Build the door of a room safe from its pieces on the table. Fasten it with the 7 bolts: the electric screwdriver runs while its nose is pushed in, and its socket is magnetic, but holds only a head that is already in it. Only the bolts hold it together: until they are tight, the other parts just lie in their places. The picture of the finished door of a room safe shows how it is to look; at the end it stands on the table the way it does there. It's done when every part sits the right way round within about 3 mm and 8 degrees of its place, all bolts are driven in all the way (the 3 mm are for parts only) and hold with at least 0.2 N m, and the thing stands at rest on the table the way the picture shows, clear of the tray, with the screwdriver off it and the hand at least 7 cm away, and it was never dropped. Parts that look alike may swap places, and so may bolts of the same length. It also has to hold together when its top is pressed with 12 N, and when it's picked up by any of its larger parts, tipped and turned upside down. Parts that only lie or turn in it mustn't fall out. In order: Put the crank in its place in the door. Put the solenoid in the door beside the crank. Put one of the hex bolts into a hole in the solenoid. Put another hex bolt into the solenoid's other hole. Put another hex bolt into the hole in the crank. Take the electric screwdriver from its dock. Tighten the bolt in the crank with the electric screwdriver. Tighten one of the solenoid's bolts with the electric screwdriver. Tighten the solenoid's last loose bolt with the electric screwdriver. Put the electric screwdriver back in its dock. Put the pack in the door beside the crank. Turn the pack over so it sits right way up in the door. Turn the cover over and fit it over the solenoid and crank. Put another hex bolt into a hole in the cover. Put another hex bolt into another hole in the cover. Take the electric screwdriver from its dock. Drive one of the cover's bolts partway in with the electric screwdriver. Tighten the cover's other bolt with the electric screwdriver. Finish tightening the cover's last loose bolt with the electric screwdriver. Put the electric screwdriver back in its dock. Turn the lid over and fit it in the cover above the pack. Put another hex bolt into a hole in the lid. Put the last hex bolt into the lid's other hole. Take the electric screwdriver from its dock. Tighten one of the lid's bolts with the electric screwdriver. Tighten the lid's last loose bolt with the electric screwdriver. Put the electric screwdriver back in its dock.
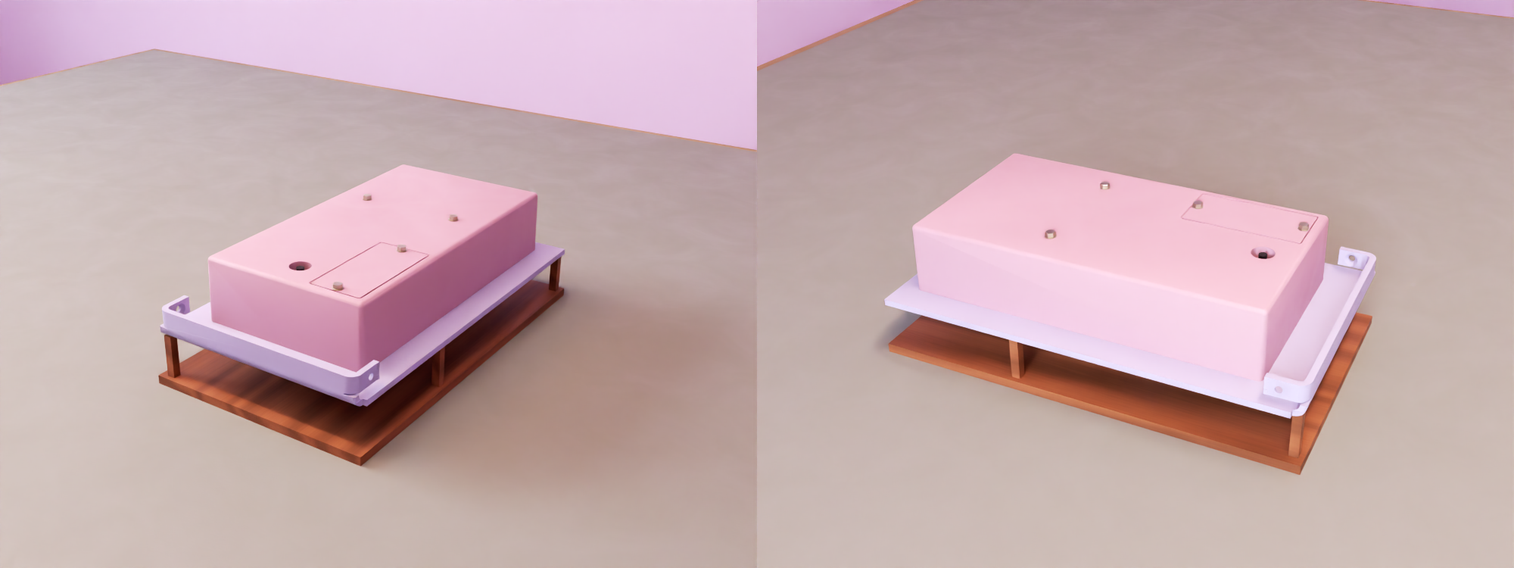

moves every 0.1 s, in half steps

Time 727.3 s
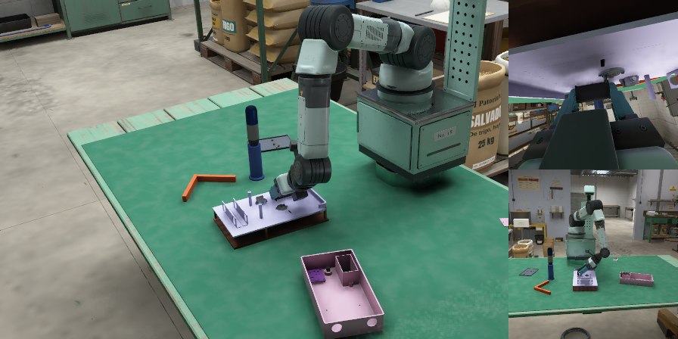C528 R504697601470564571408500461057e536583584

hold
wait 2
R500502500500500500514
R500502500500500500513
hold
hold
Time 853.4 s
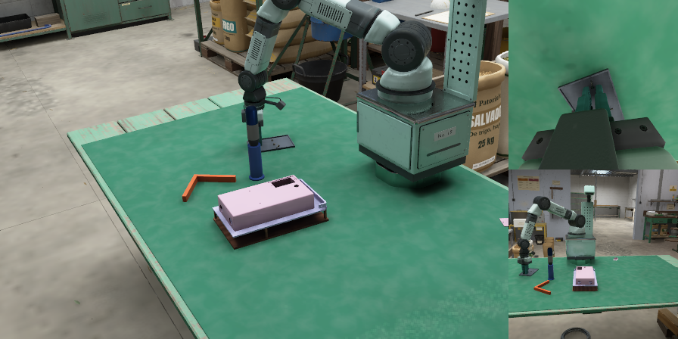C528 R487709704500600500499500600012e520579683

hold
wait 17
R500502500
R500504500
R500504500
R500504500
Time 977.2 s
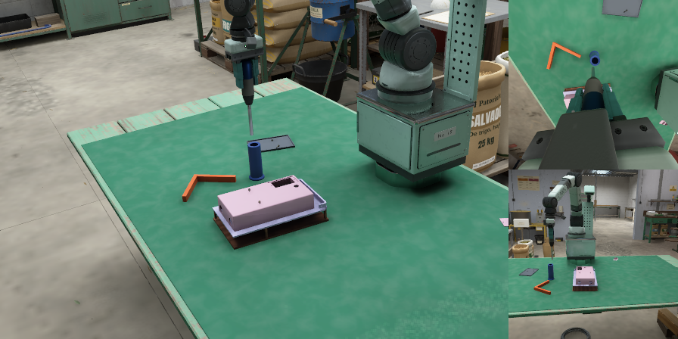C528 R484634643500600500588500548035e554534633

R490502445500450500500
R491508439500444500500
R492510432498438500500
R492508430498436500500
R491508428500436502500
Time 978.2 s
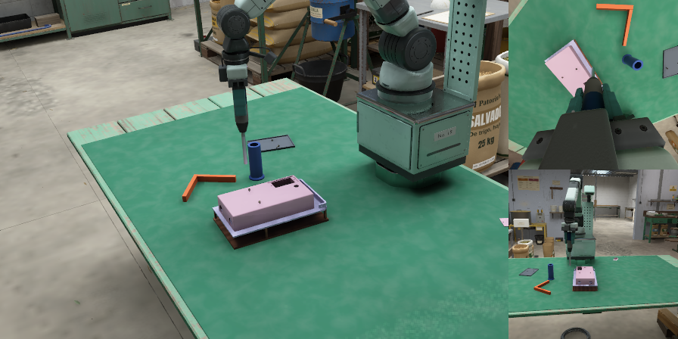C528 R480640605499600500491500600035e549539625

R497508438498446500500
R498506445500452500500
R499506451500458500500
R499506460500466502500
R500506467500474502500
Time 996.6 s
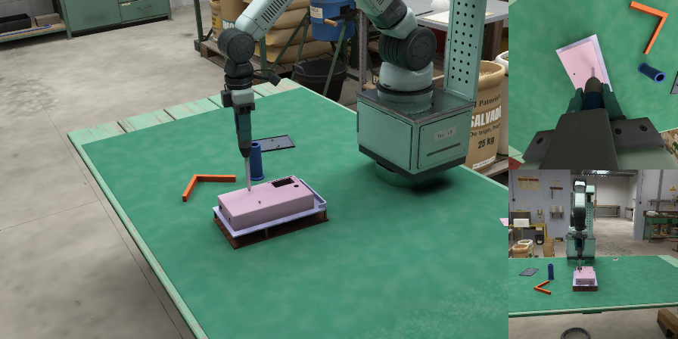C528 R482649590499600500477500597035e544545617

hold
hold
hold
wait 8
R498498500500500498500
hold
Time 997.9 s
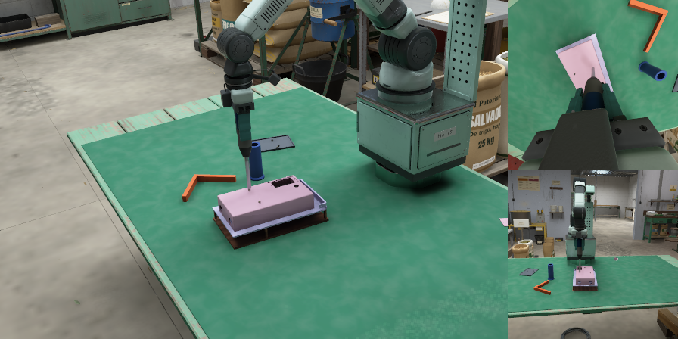C528 R482649591500600499478501598035e544545617

R496498501
hold
hold
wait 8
R502498500
R504500499
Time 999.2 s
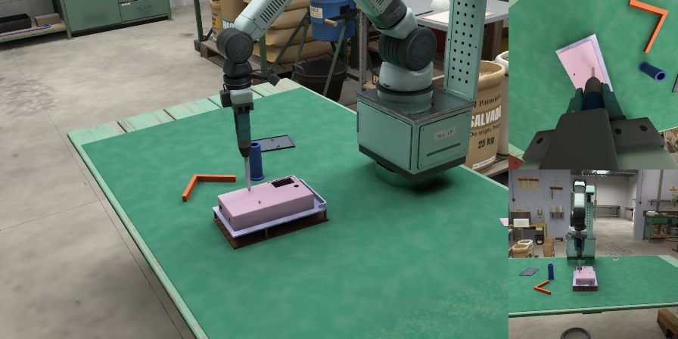C528 R482649590500600499478501597035e544545617

hold
R502498502
hold
hold
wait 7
R498498498
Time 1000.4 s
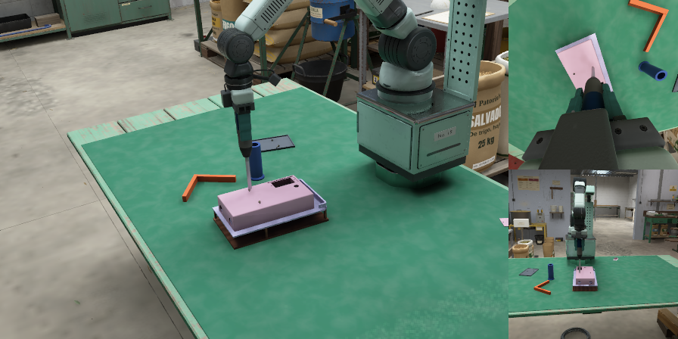C528 R482650591500600499478501597035e544545617

R495496497
hold
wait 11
R500500500
R500502500
R500502500
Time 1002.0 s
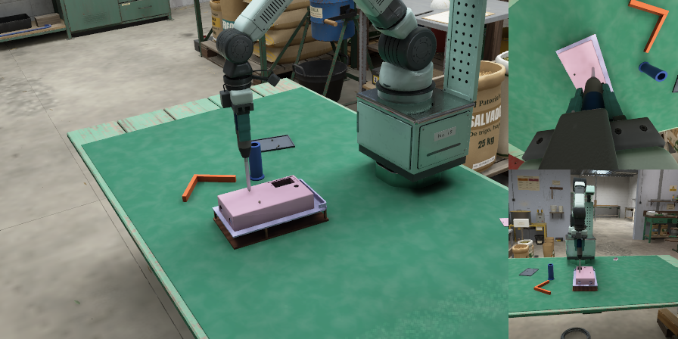C528 R482650590500600499478501597035e543545617

hold
R500500500
R500502500
R500502500
R500502498498500500500
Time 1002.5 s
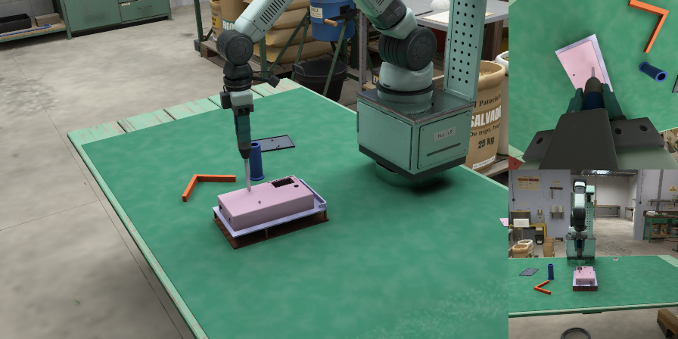C528 R482650590500600500478500597035e543545617

hold
hold
R500500498
hold
hold
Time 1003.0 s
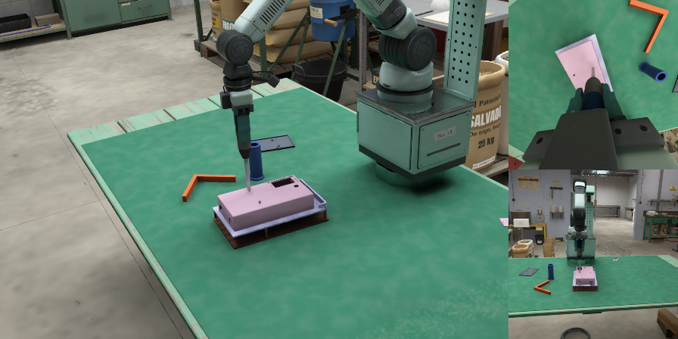C528 R481650590500600500478500597035e543546617

hold
hold
hold
hold
hold
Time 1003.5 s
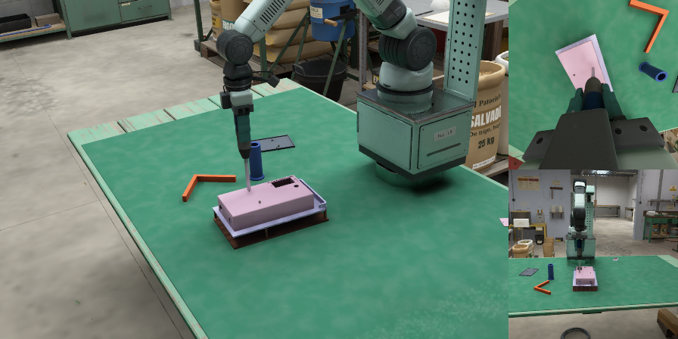C528 R481650590500600500478500597035e543545617

hold
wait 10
R500498500
R502496500498500502500
R504492499
hold
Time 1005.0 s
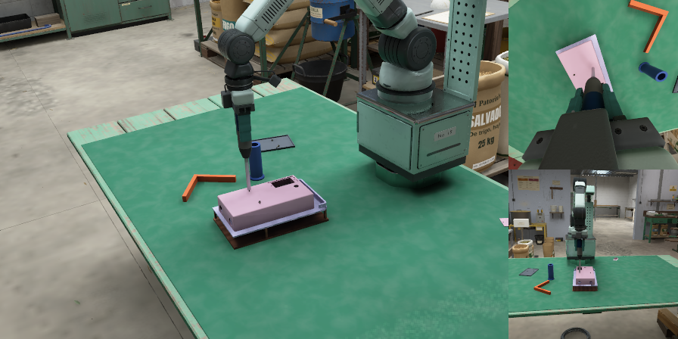C528 R482650590499600499478500597035e544545617

hold
hold
hold
hold
hold
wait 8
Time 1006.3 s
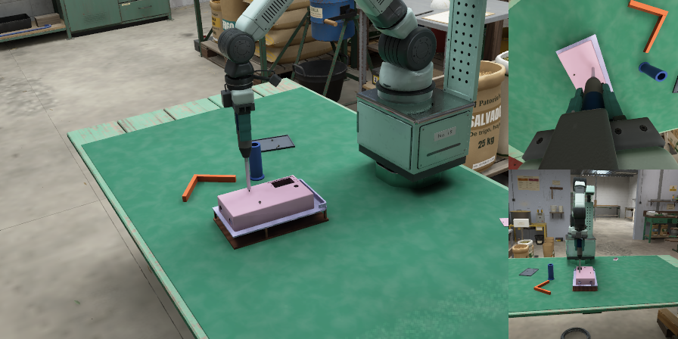C528 R482650590499600499478501597035e544545617

hold
hold
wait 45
R500498500
R500498502
R499498504498500498500
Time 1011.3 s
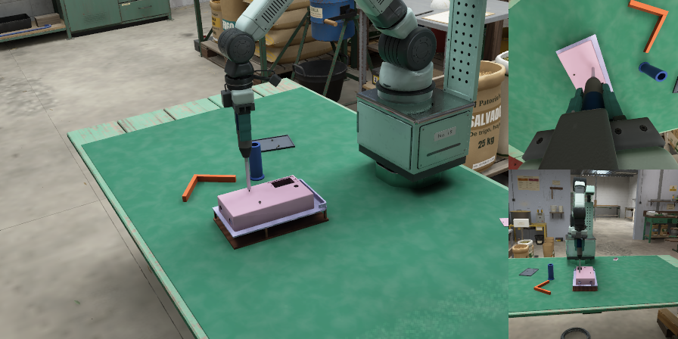C528 R482650591499600499478501597035e544545617

hold
hold
hold
hold
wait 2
R500498500502500500500
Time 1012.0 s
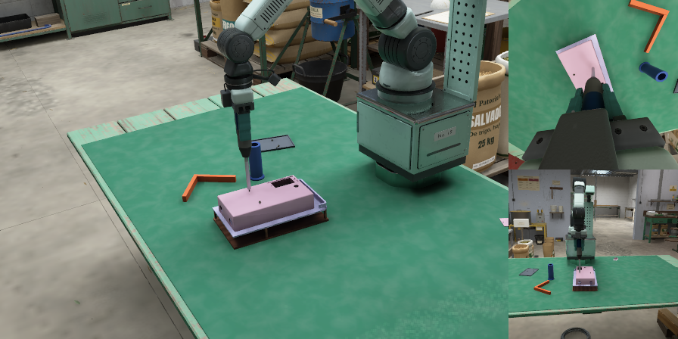C528 R482650591500600498478502597035e544545618

hold
hold
hold
hold
hold
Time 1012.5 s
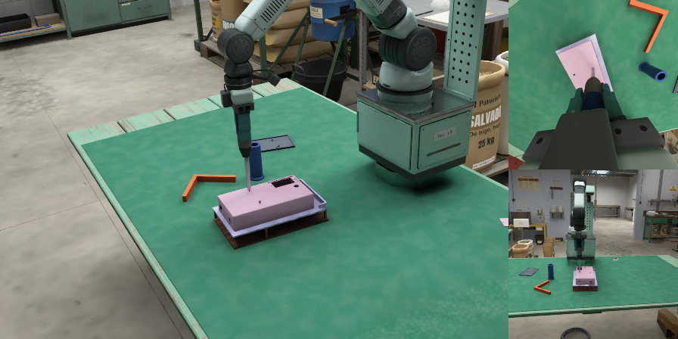C528 R482650591500600499478501597035e544545618

hold
hold
hold
hold
hold
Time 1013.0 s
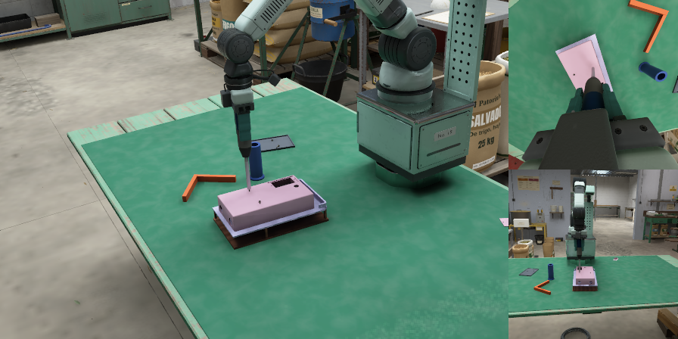C528 R482650591500600499478501597035e544545618

hold
hold
hold
hold
hold
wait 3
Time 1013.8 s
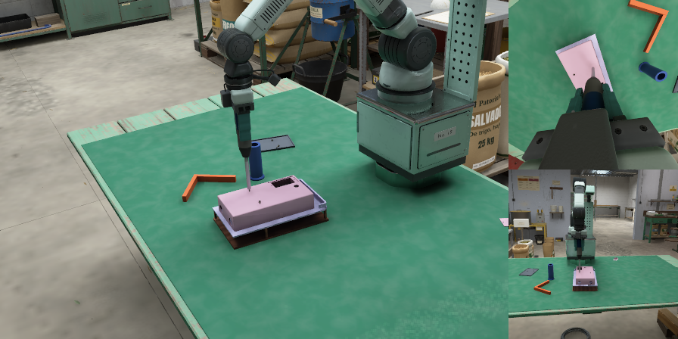C528 R482650591500600499478501597035e544545618

hold
hold
hold
hold
hold
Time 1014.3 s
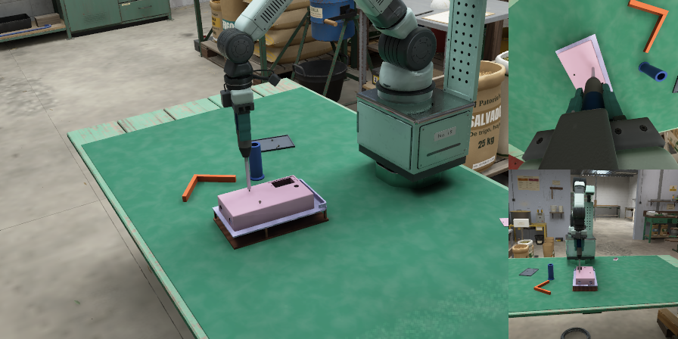C528 R482650591500600499478501597035e544545618

hold
hold
hold
hold
hold
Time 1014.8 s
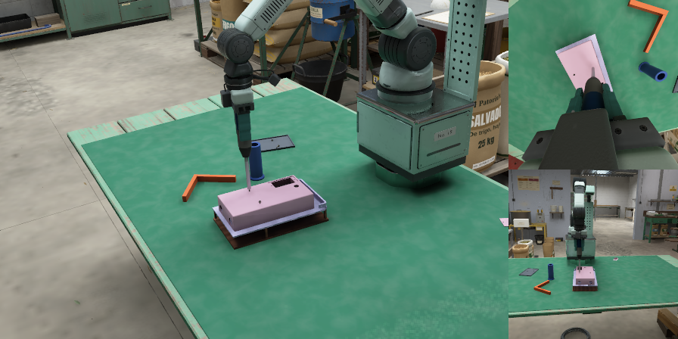C528 R482650591500600499478501597035e544545618

hold
hold
hold
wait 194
R500504500
R500512500
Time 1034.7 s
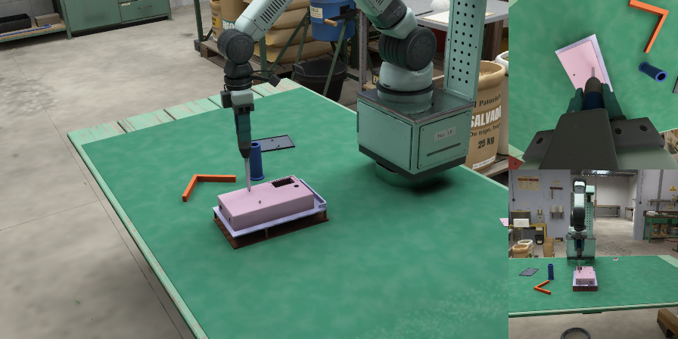C528 R482651591500600499478501597035e544545618

R500516500
R500518500
hold
R502510502
hold
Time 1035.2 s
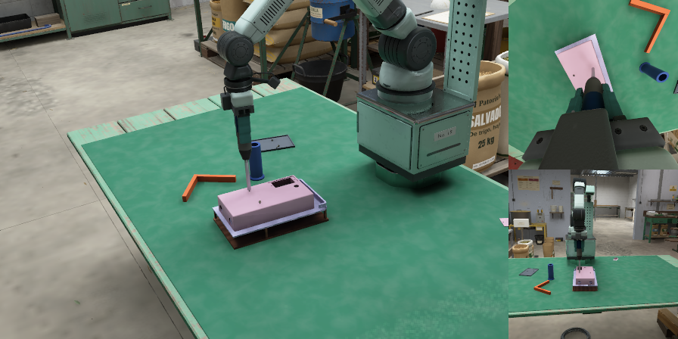C528 R482651591500600499478501597035e543546617

hold
hold
hold
R500510500
hold
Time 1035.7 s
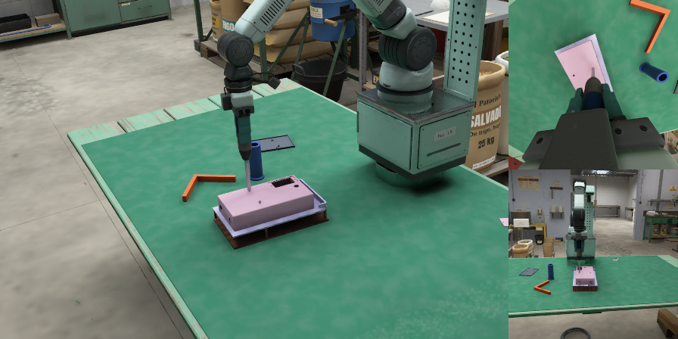C528 R482652591500600499478501597035e543546617

R502512500
hold
hold
hold
hold
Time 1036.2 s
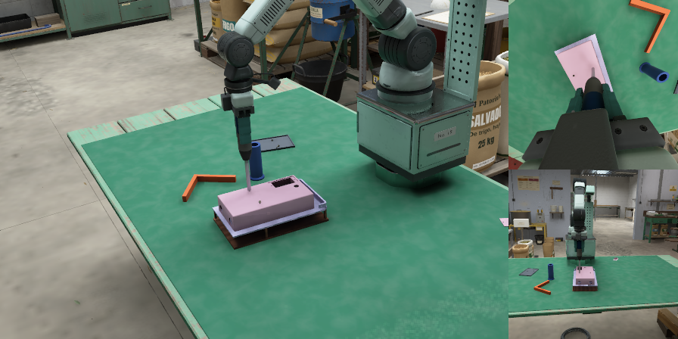C528 R482652591500600499478501597035e543546617

hold
hold
hold
hold
R500506502
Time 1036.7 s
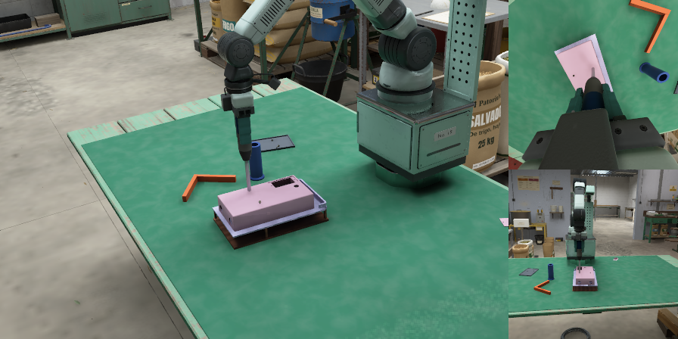C528 R482652591500600499478501597035e543546617

R500502502
R502496500
R502494500
R502492502
R500486502
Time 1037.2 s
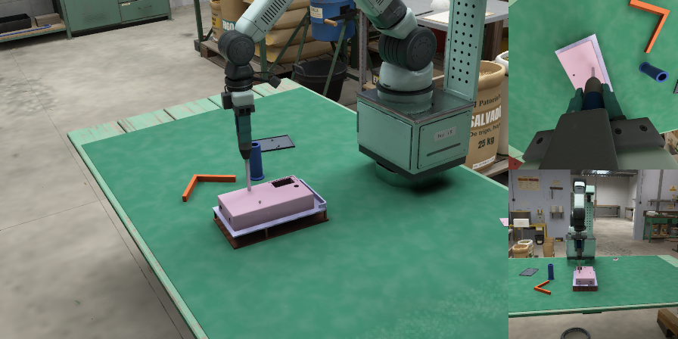C528 R482651591500600499478501597035e543545617

R500484500
hold
R500496500
hold
hold
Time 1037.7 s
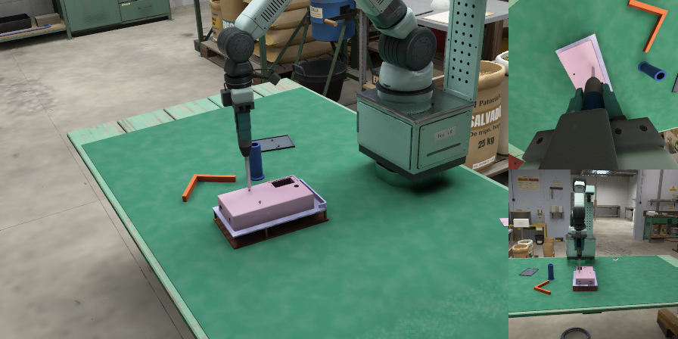C528 R482649591500600499478501597035e544544618

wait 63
R500496498
R501488494500496500500
R503482485500492500500
R507486472500486500500
R509494462500480500500
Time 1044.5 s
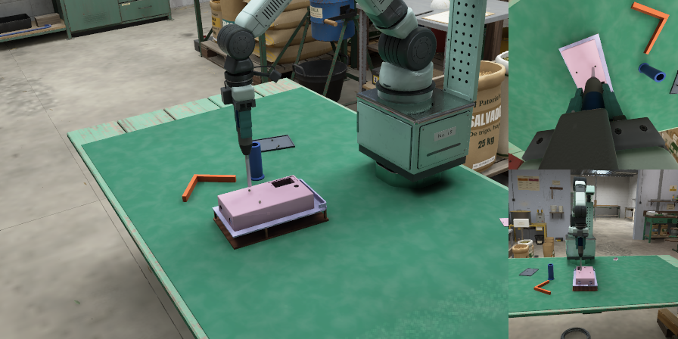C528 R483647588500600499472501596035e545544617

R510498455500474500500
R510498454500472502500
R510496455500476502500
R509496462500480500500
R509498468500482500500
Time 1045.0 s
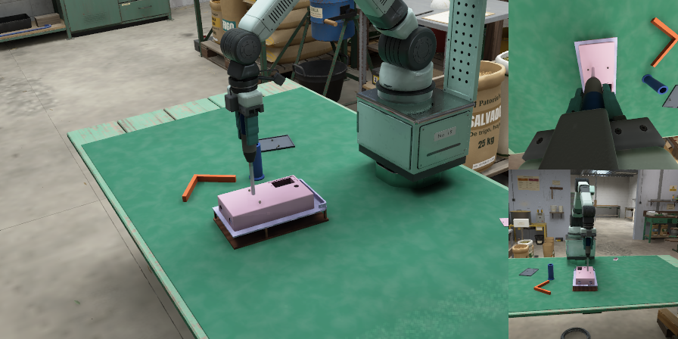C528 R485647576500600499451500587035e545546613

R506500475500486500500
R503506485500492500500
R503510493
hold
hold
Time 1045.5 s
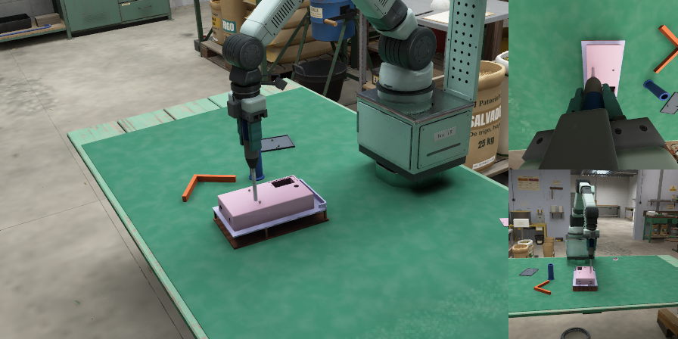C528 R487648572499600500445500584035e545547611

R500498500
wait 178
R500498500500498500500
R502498502500492500500
R504500501500484500500
R505500503500478500500
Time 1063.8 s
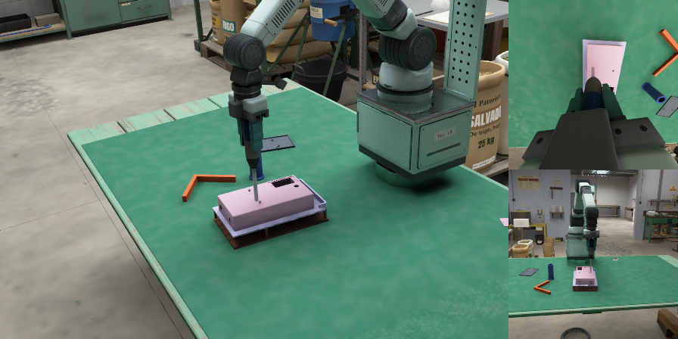C528 R487649573500600499439500579035e544547612

R505500503500478500500
R505500503500478500500
R506500501500478500500
R507500503500478500500
R507500503500480500500
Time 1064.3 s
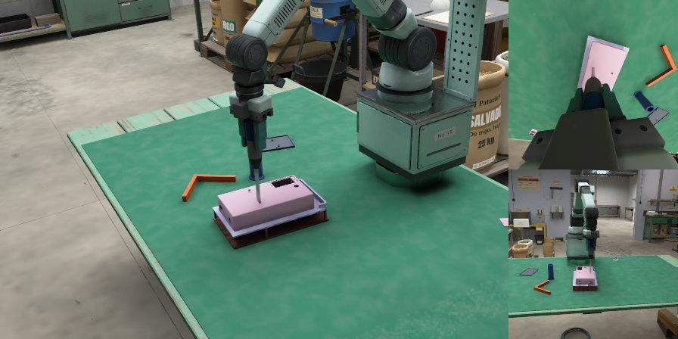C528 R489649574500600499424500565035e544546614

R505500503500486500500
R502498500500494500500
R500498500
hold
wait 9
R500500500
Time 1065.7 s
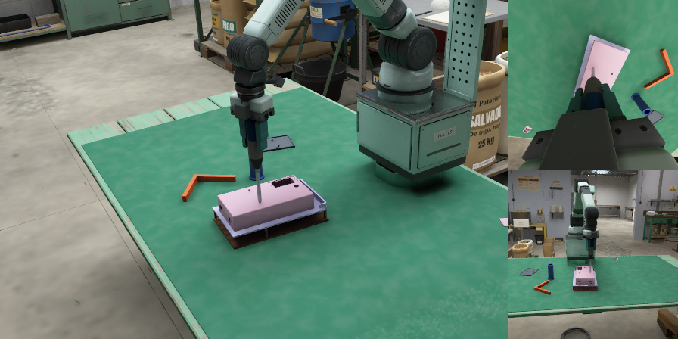C528 R489650574500600499421500561035e544546614

hold
R500502500
hold
R500502500
hold
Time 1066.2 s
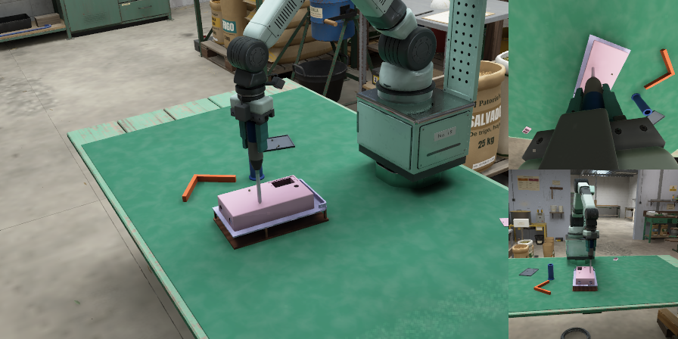C528 R489650574500600500421500561035e544546614

R500500500
hold
R500502500
hold
R500500500
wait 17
R500502498
R500506498
R500510500
R500512500
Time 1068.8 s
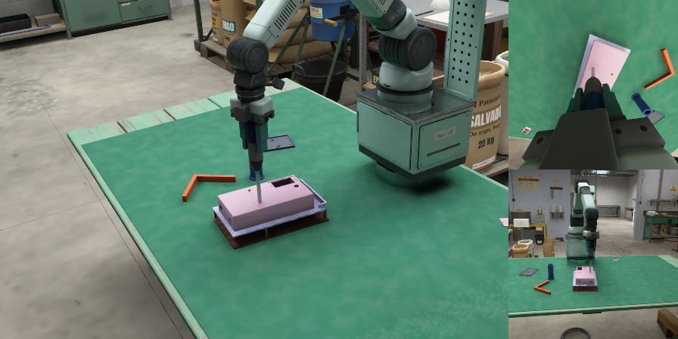C528 R489651574500600500421500561035e544547614

hold
hold
R500508500
R500510500
hold
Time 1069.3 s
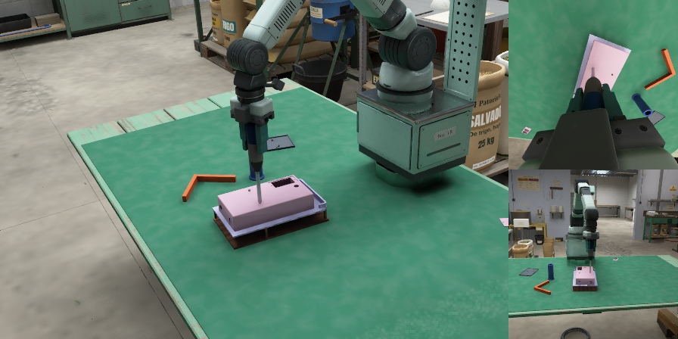C528 R489652574500600500421500561035e543547614

hold
hold
hold
R500510500
hold
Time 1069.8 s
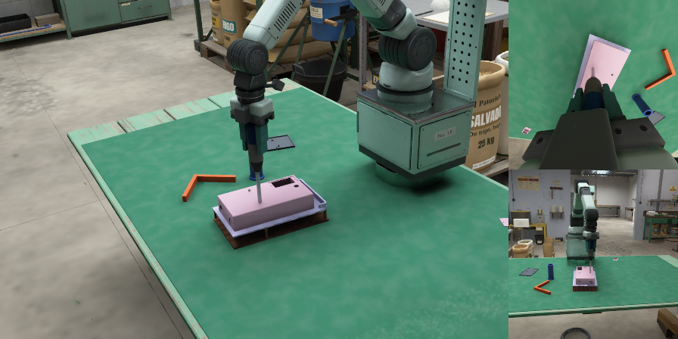C528 R489652574500600500421500561035e543547614

hold
hold
hold
R500510500
hold
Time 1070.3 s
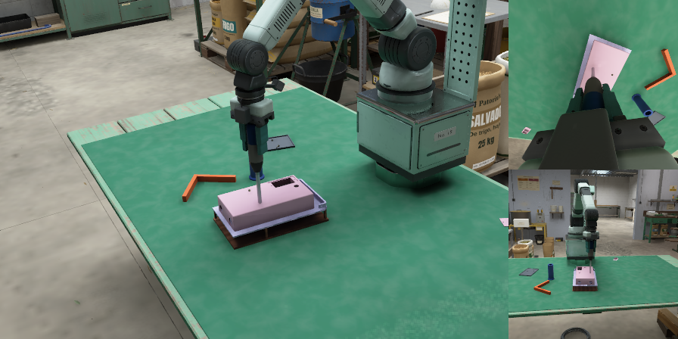C528 R489652574500600500421500561035e543547614

hold
hold
hold
R500510500
hold
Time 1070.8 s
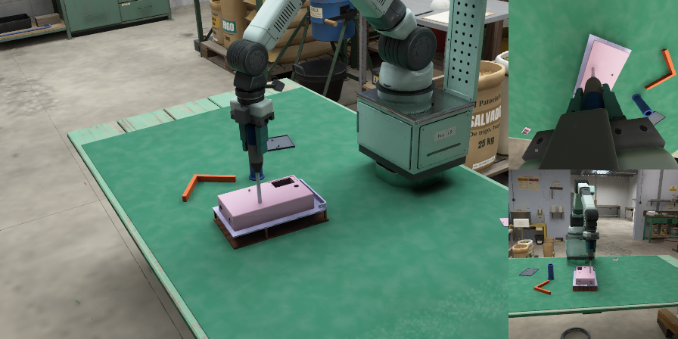C528 R489652574500600500421500561035e543547614

hold
hold
hold
R500510500
hold
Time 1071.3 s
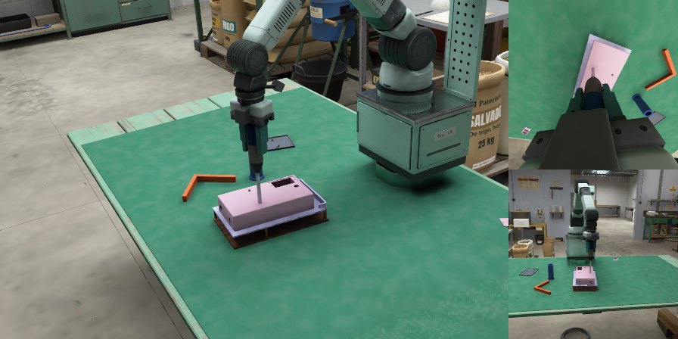C528 R489652574500600500421500561035e543547613

hold
hold
hold
R500510500
hold
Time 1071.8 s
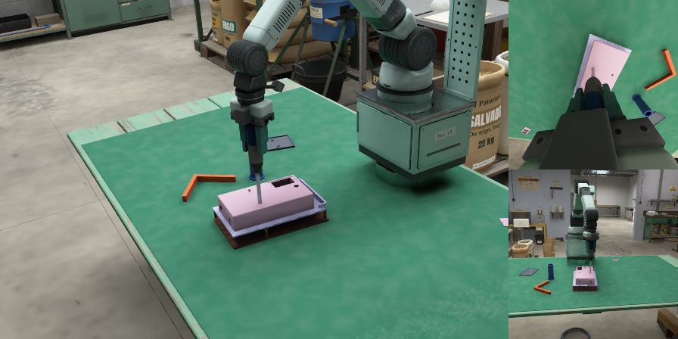C528 R489653574500600500421500561035e543547613

hold
hold
hold
hold
hold
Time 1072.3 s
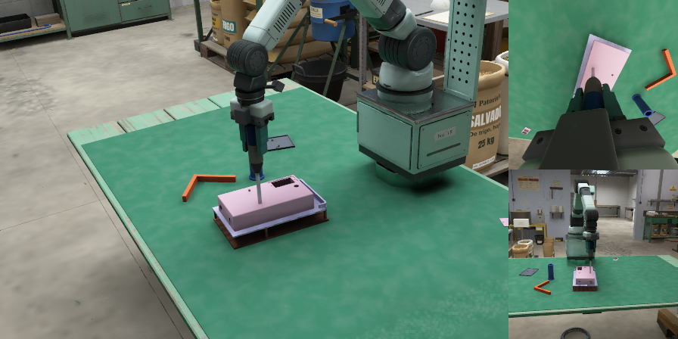C528 R489653574500600500421500561035e543547613

hold
hold
hold
hold
hold
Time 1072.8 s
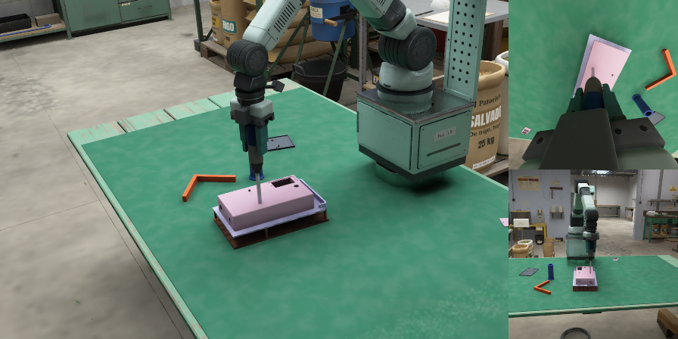C528 R489653574500600500421500561035e543547613

hold
hold
hold
hold
hold
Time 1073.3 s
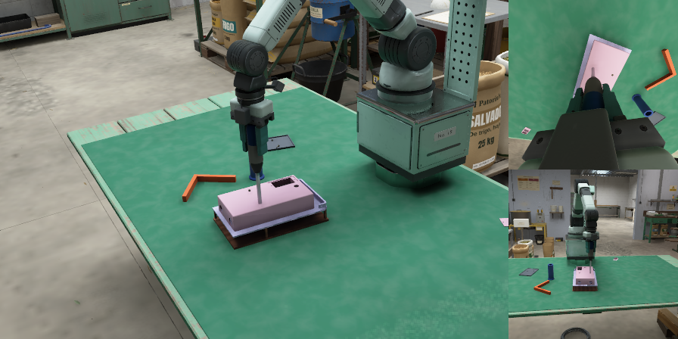C528 R489653574500600500421500561035e543547613

hold
hold
hold
hold
hold
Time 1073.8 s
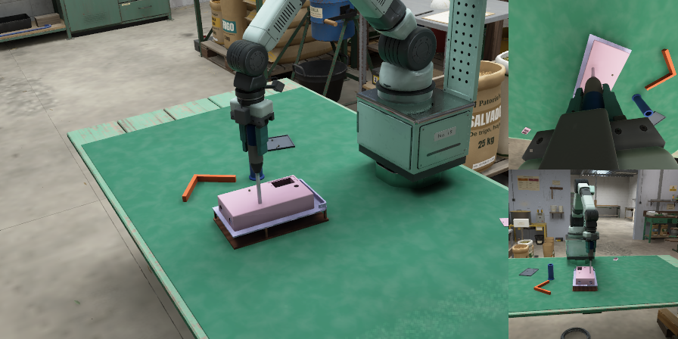C528 R489653574500600500421500561035e543547613

hold
hold
hold
hold
hold
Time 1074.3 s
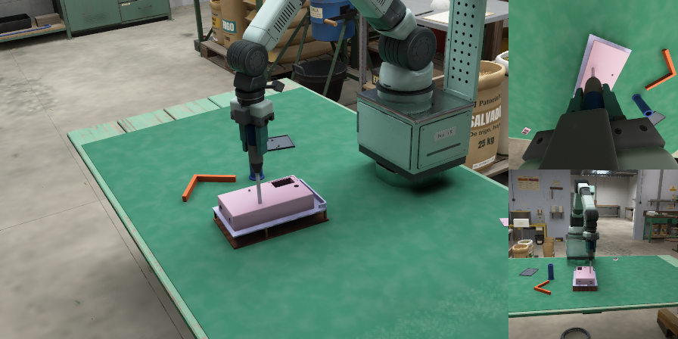C528 R489653574500600500421500561035e543547613

hold
hold
hold
hold
hold
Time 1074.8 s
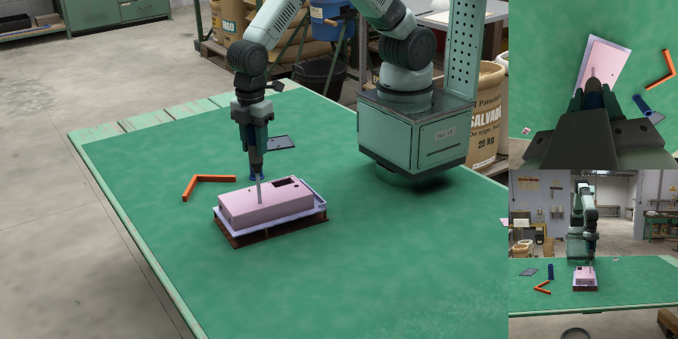C528 R489653574500600500421500561035e543547613

hold
hold
hold
hold
hold
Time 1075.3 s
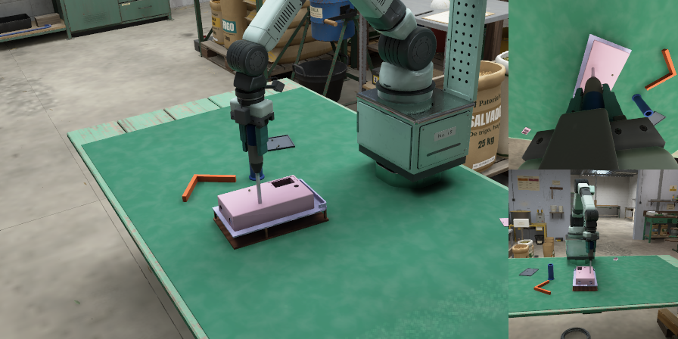C528 R489653574500600500421500561035e543547613

hold
hold
hold
hold
hold
